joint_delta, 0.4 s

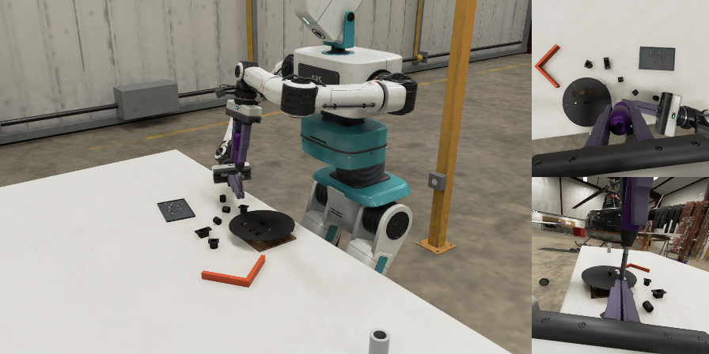R joints 15 63 -60 105 -10 34 -132, 370 -100 78, 29 95 -14, 96 -30 0, 1. L joints 95 -3 -87 96 -95 95 -79, 376 -90 211, 17 1 -99, 5 -100 0, 33. Torso joints 359. Base. Camera 1081 1237 751, -48 -79 -38, -85 52 -2

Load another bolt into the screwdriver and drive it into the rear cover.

R497500501501501500497511 L499502501502500498500490 B500500500
